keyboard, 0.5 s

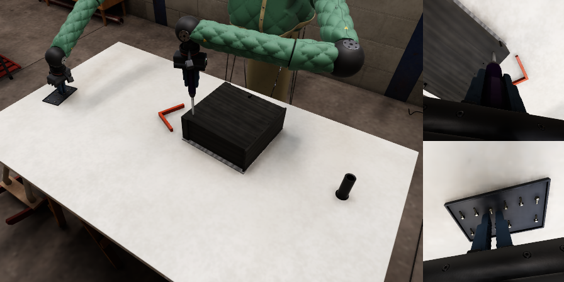R -750 977 1310, -22 97 9, -39 0 -92, 9. L -76 705 991, 0 100 0, -98 0 19, 27. Base. Camera 1758, 0 71 70, 100 0 0

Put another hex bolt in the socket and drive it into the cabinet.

R> a1 f4 L> d1 f1 x10
